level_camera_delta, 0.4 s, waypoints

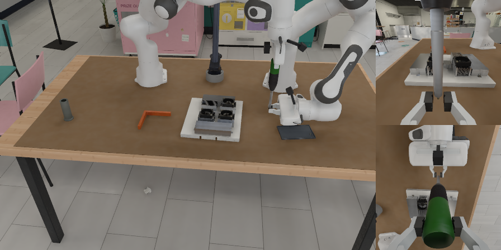R 335 613 1261, 2 100 0, -14 1 -99, 37. L 342 835 1262, -99 0 14, 14 0 99, 14. Camera 939, -2 59 81, 100 3 0

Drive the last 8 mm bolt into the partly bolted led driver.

R500496500500500500463 L501500500500500500500
